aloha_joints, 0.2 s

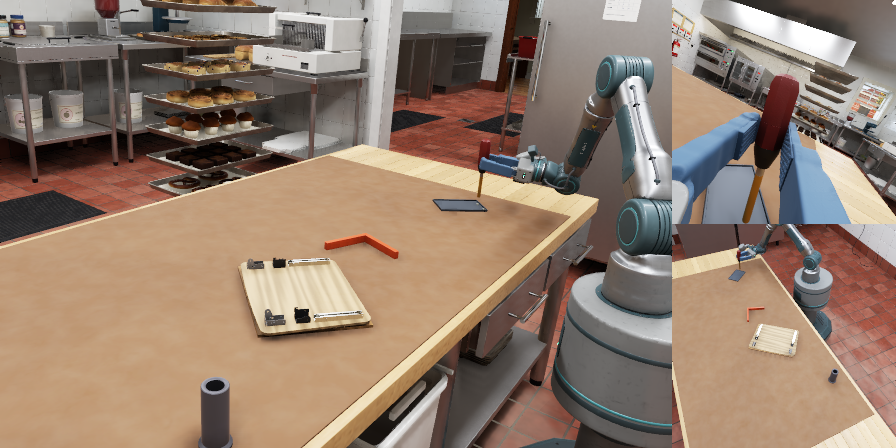R joints 53 41 113 110 86 16, 569 -327 157, 95 30 9, 28 -95 14, 30. Torso joints 6. Base. Camera -102 1410 609, 53 -77 -36, -81 -59 7
[0.928, 0.713, 1.965, 1.922, 1.502, 0.288, 0.34, 0.006, 0.000, 0.000, 0.000]

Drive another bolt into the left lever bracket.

[0.936, 0.758, 1.784, 1.624, 1.555, 0.358, 0.00, 0.006, 0.000, 0.000, 0.000]
